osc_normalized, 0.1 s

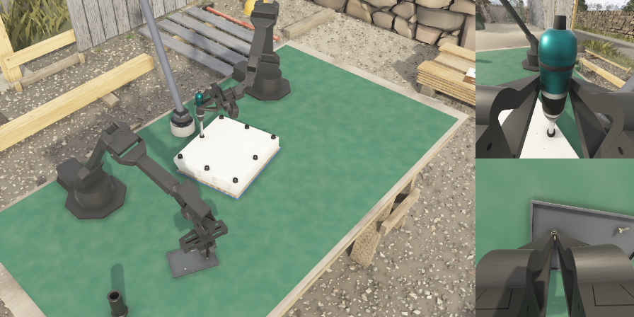R 537 -384 15, 0 0 -100, -27 -96 0, 2. L 143 -27 207, -42 -88 -22, -90 43 -2, 31. Camera 1256 -977 1271, -51 53 -67, 73 69 -1

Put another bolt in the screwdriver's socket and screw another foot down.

[0.000, 0.000, 0.000, 0.000, 0.000, 0.000, 1.00, 0.000, 0.000, 0.000, 0.001, 0.005, 0.002, 0.19]
